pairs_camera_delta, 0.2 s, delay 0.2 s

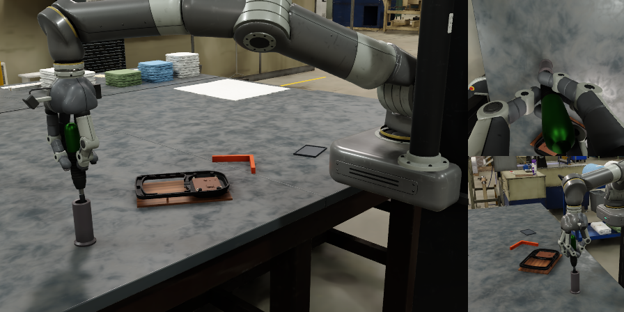R -331 5 1163, 1 96 30, -70 -21 69, 24, tips 0 -18 175, 30 -4 173, 0 29 179, -30 -9 172. Base. Camera 542, -1 -95 -30

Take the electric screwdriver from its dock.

position x=+5 y=-61 z=-10 rotation rx=+0.1 ry=+0.4 rz=+0.1 grip=-15 thumb thumb_x=+0 thumb_y=+16 thumb_z=-7 index index_x=+0 index_y=+1 index_z=+0 middle middle_x=+0 middle_y=-28 middle_z=-10 ring ring_x=+0 ring_y=+1 ring_z=+0 | base forward=+0 left=+0 turn_left=+0.0
